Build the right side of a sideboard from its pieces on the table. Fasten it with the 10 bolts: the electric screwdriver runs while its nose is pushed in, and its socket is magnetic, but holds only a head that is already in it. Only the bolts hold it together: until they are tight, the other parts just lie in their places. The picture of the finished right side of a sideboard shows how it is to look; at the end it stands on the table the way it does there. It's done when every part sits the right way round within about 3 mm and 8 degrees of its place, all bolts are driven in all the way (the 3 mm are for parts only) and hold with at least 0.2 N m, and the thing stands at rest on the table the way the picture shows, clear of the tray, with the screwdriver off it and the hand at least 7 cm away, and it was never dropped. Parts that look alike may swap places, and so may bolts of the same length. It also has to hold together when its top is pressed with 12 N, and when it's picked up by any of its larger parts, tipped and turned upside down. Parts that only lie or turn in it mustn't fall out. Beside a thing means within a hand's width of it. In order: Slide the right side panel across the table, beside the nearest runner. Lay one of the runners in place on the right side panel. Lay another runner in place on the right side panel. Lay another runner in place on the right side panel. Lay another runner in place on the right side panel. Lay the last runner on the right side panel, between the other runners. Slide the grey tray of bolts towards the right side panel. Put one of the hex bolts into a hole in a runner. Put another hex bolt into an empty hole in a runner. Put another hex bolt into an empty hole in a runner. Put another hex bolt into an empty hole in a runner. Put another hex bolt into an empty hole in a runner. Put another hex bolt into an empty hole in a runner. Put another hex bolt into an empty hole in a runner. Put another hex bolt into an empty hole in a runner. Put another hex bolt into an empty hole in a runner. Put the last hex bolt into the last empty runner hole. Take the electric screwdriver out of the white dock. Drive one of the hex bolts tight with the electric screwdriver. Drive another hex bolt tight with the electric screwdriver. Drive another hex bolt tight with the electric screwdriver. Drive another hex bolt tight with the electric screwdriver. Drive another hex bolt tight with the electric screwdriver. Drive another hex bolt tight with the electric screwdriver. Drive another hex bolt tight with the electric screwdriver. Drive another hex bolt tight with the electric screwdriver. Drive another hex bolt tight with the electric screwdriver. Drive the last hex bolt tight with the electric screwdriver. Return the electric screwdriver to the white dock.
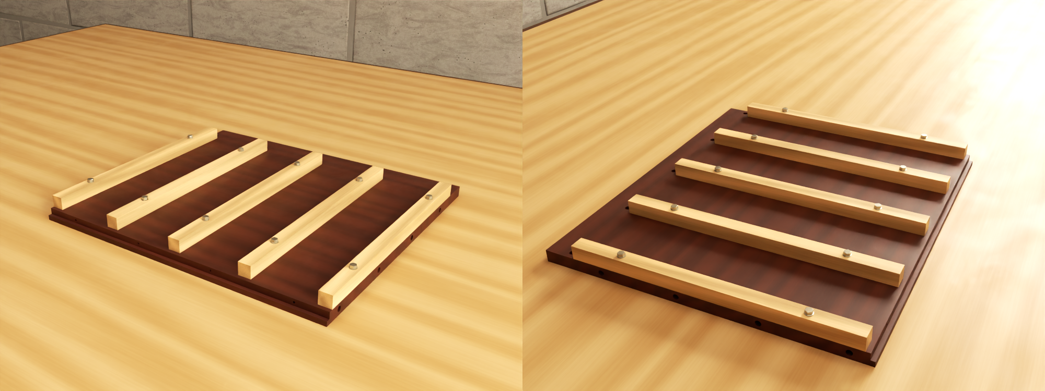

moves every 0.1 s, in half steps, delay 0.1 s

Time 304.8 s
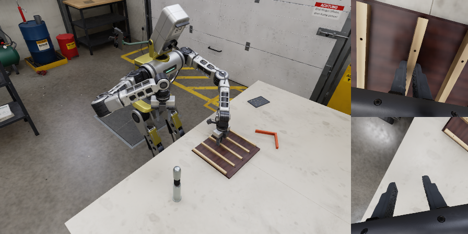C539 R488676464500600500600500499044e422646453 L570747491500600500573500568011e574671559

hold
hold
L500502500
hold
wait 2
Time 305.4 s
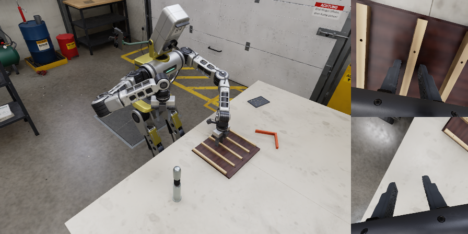C539 R488676464500600500600500499044e422646453 L569747491499600501573500568030e574671559

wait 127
L500496500
L501482498
L504460501500500500540
L509436511500498500540
L521430526500494500540
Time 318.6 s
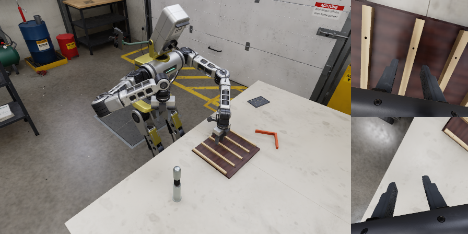C539 R488676464500600500600500499044e422646453 L570739492499600501573500569069e577666561

L538452551502482497540
L552478570503474495531
L558490579503472495500e542478571
L561492581503472495500
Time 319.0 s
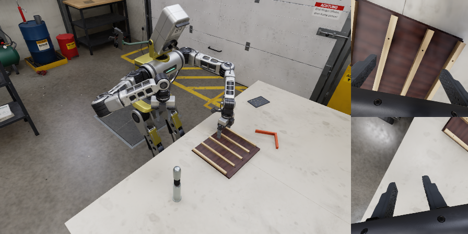C539 R488676464500600500600500499044e422646453 L579732504502600502562497578110e584662570

L560494580502472497500
L560494580501472496500
L560496580502472494500
L560498580502472494500
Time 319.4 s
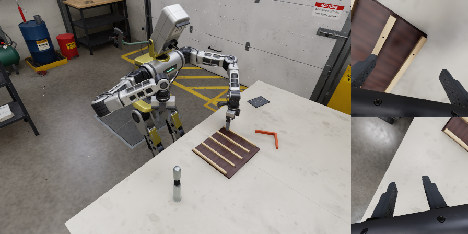C539 R488676464500600500600500499044e421646453 L592730522505600503544495590110e591658588

L560498580502472494500
L560498580502472494500
L561498581502474494500
L561496581502474494500
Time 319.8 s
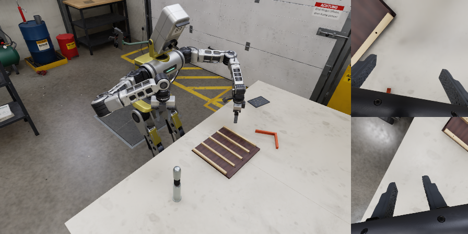C539 R488676464500600500600500499044e421646453 L605730540509599506524492597110e594657604

L561494579500472493500
L561494579500472493500
L561496579500472493500
L560498580500472493500e489492553
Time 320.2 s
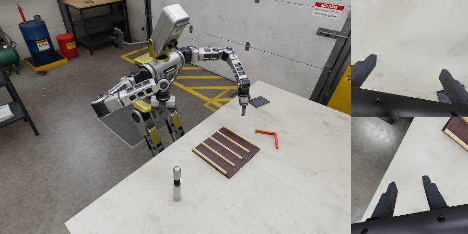C539 R488676464500600500600500499044e421646453 L618729557512599508503492600110e593656619

L558498579500474493500
L558498579497474493500
L560498580497472493500
L561496579498472492500
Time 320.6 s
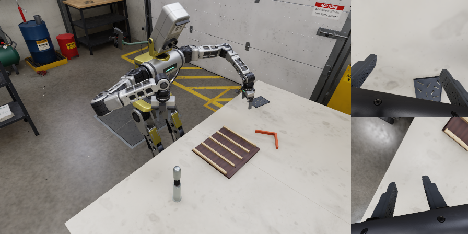C539 R488676464500600500600500499044e421645453 L631728575516598509482494598110e590655630

L560496580498474492500
L560496580498474492500
L556496575498474492500
L551496565497478493500
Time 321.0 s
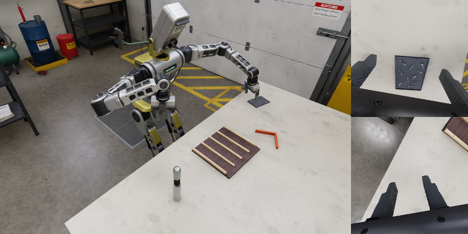C539 R488676464500600500600500499044e421645453 L643728593519597512462497592110e587655638

L537496549499484494500
L522498532501490496500
L510500514
L503500502500498500500
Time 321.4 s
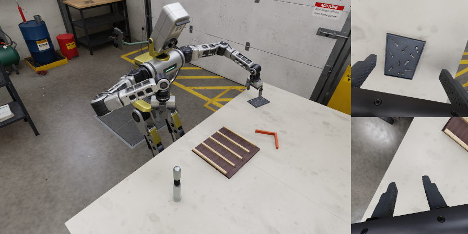C539 R488676464500600500600500499044e421645453 L650727603521597513452499588110e586655641

hold
hold
hold
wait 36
L508508503
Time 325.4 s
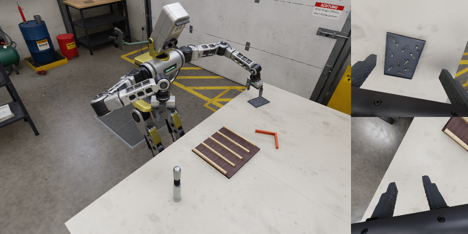C539 R488676464500600500600500499044e421645453 L650727602521597513451499587110e586655640

L518520505
L535538509499500497500
L551552514
L554556516
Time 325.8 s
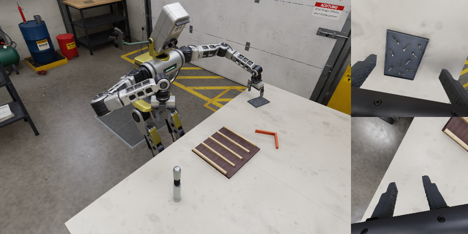C539 R488676464500600500600500499044e421645453 L655731604522597513451499587110e587657637

L548552515501500498500
L535546509
L523538505
L511532502
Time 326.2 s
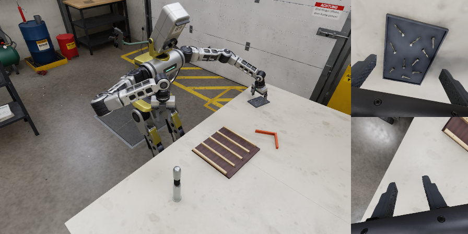C539 R488676464500600500600500499044e421645453 L665744607522597513451499587110e591665624

L504530501
L500522500
L500510500
hold
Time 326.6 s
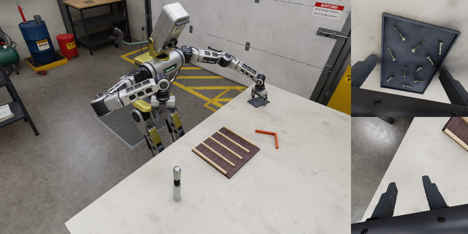C539 R488676464500600500600500499044e421645453 L666749607522597513451499587110e591668621

hold
L500502500500500500460
L500502500500500500460
L500502500500500500460
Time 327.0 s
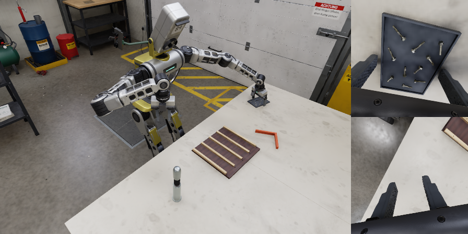C539 R488676464500600500600500499044e421645453 L666749607523597513451500587095e590668621

L500502500500500500490
L500502500500500500490
L500502500500500500490
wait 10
L500500500
L500496500
L498490499
L497486498
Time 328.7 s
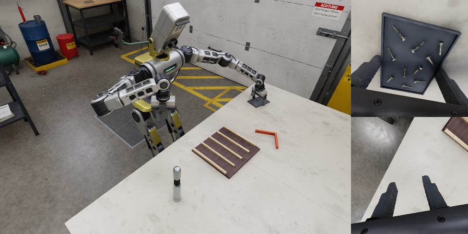C539 R488676464500600500600500499044e421645453 L666749607523597513451500587096e590668622

L493484493
L489484488
L482482483
L476484479
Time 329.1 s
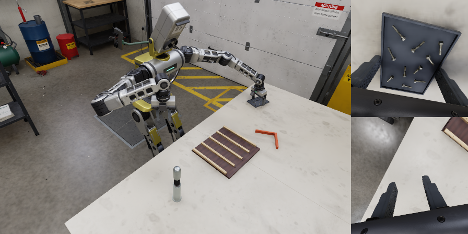C539 R488676464500600500600500499044e421645453 L664748605522597513451500587096e590666624

L469490475
L466494468
L461494465
L455494463
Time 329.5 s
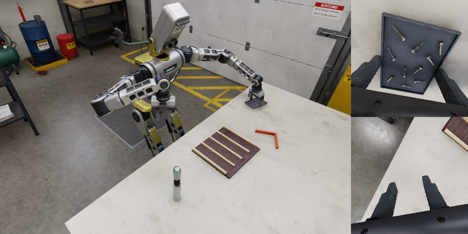C539 R488676464500600500600500499044e421645453 L656747598523597513451500587096e590663629

L450494462
L449494457
L447494453
L445494449
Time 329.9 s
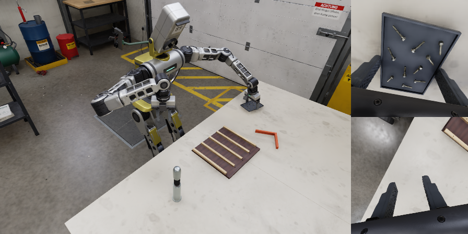C539 R488676464500600500600500499044e421645453 L647747590523596513451500587096e589663630

L443494448e505494489
L442492447
L443492448
L444494451
